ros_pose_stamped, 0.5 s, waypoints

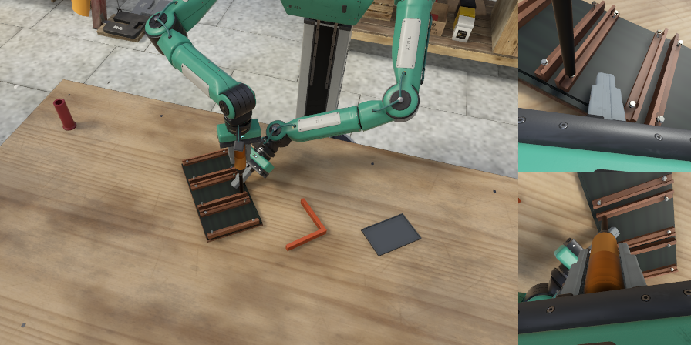R 642 -101 194, 0 0 -100, 50 -86 0, 33. L 615 -129 30, 73 -46 -51, -54 -84 0, 0. Base. Camera 1411 192 1122, -61 -19 -77, -30 95 0
right_pose: {position: {x: 0.6422, y: -0.1011, z: 0.1937}, orientation: {x: -0.965, y: -0.261, z: 0.000, w: 0.001}}
right_gripper: {position: 0.0330}
left_pose: {position: {x: 0.6151, y: -0.1292, z: 0.0298}, orientation: {x: 0.834, y: -0.244, z: 0.475, w: 0.138}}
left_gripper: {position: 0.0000}
base: {forward: 0.0000, left: 0.0000, turn_left: 0.000}

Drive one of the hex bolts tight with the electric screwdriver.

right_pose: {position: {x: 0.6430, y: -0.1004, z: 0.1845}, orientation: {x: -0.965, y: -0.261, z: 0.001, w: 0.002}}
right_gripper: {position: 0.0230}
left_pose: {position: {x: 0.6144, y: -0.1275, z: 0.0191}, orientation: {x: 0.841, y: -0.243, z: 0.464, w: 0.136}}
left_gripper: {position: 0.0031}
base: {forward: -0.0001, left: 0.0003, turn_left: 0.001}
